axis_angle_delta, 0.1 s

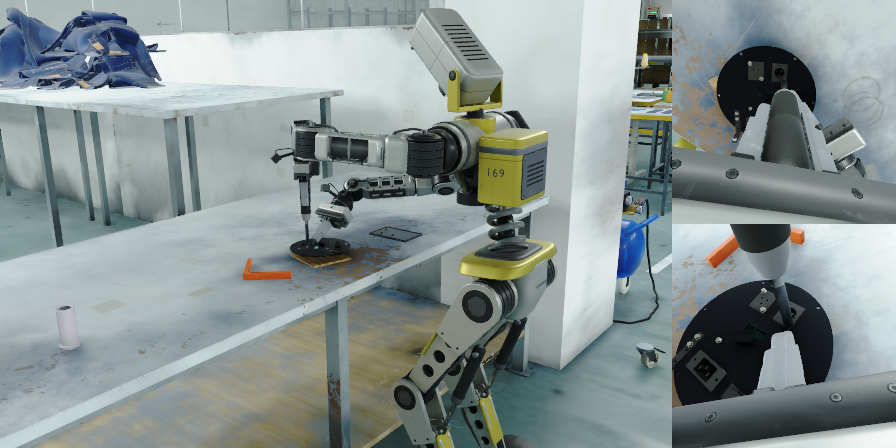R 546 46 43, 7 82 -57, 100 -8 1, 0. L 554 76 166, 0 -1 -100, 53 -85 1, 30. Base. Camera -794 1528 649, 62 -73 -27, -77 -64 -3

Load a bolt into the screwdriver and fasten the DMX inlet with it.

right position: 0.0 0.0 -0.3; rotation: -0.75 0.66 -0.03 0.3; gripper: 0.0
left position: 0.0 0.0 -0.4; rotation: -0.91 0.37 -0.16 0.2; gripper: 2.0
base: 0.0 0.0 0.0
